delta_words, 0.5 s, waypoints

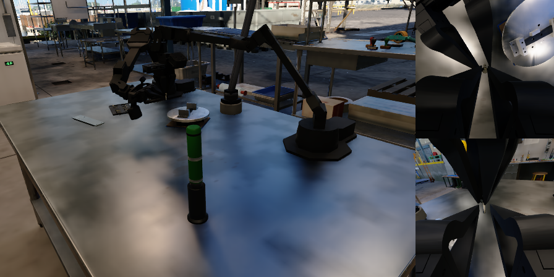R -167 296 1058, 93 15 -34, -35 1 -94, 16. L -157 272 1054, 0 100 0, 76 0 65, 8. Camera 438, -1 40 92, 100 3 0

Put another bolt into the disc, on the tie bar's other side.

R left 31 down 10 away 17 ccw 1 open 3 L right 9 away 19 ccw 5 close 8
